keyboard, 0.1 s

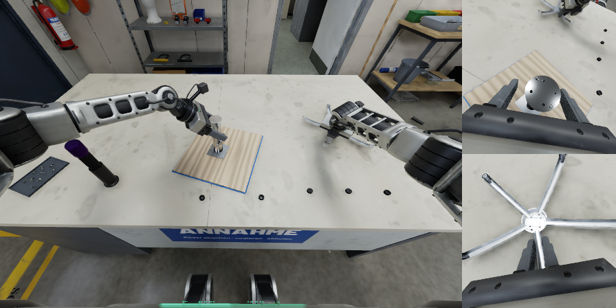R 441 496 529, 37 82 43, 76 0 -64, 16. L -40 395 447, 68 70 22, 31 0 -95, 80. Base. Head 0 50. Camera 512, 0 77 64, 100 0 0

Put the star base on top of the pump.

R> r1 x16
